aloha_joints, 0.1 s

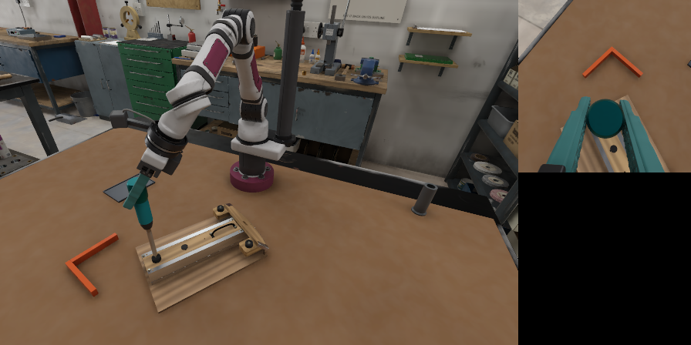R joints -9 28 86 -57 71 -110, 489 -53 251, 24 -49 -84, -90 -43 0, 34. Camera 785 337 599, -78 -30 -55, -39 92 4
[-0.156, 0.487, 1.504, -0.989, 1.245, -1.911, 0.42]

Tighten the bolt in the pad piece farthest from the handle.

[-0.156, 0.490, 1.506, -0.989, 1.240, -1.907, 0.31]
